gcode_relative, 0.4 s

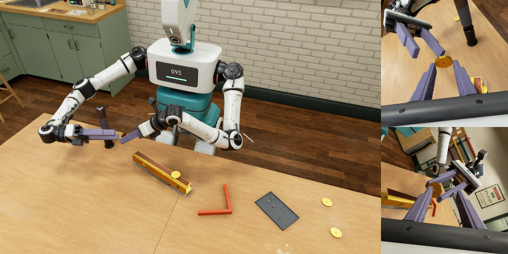R 482 -139 212, -37 93 -3, 51 23 83, 54. L 461 -96 188, 12 -78 -61, -95 10 -31, 38. Base. Camera 1102 401 895, -73 -25 -64, -34 94 2

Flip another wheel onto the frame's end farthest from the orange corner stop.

T1 G91 G1 X-8.1 Y19.1 Z0.7 A2.3 B-2.5 C0.3 S53.6
T2 G91 G1 X-5.9 Y16.0 Z11.8 A-4.3 B21.1 C11.9 S27.9
